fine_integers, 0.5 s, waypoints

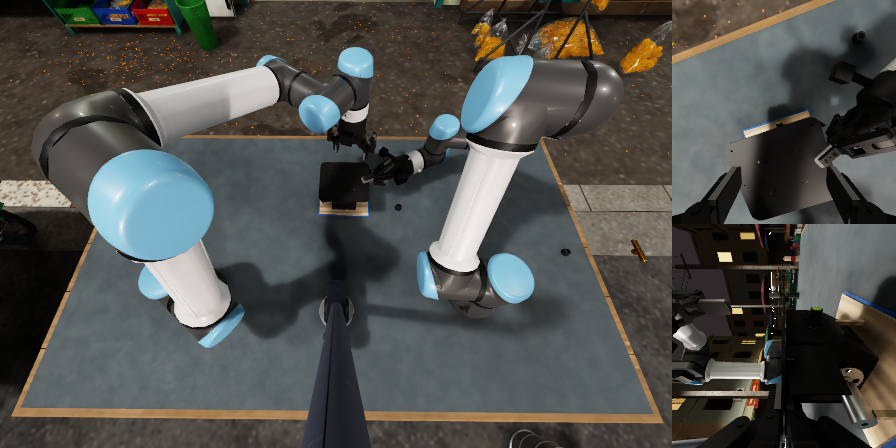R 412 -105 111, -41 91 0, 0 0 -100, 2. L 452 -40 201, 0 -1 -100, -34 -94 1, 83. Camera -99 1 842, 43 0 -90, 1 -100 0
41204,-10450,11131,-15457,-3318,3271,161,45171,-4046,20064,30853,-5413,71,8268

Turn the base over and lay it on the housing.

41205,-10553,10920,-15352,-3323,3252,16,45170,-4049,20072,30855,-5414,83,8268
